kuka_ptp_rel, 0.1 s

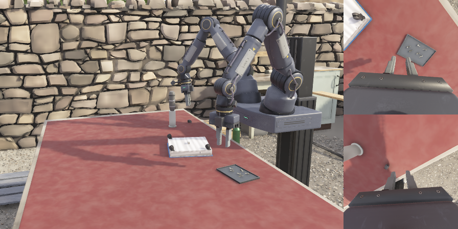R joints 39 27 -14 106 -4 42 -16, 291 -474 106, -6 17 -98, -54 -84 -11, 28. L joints 7 34 -15 106 -17 35 28, 431 332 113, 0 -1 -100, -55 83 -1, 28. Torso joints 546. Base. Camera 980 1454 531, -28 -93 -24, -96 29 -2

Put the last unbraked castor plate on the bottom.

R: PTP_REL {A1 2.30, A2 0.44, A3 2.53, A4 -1.28, A5 0.17, A6 2.38, A7 -7.87}
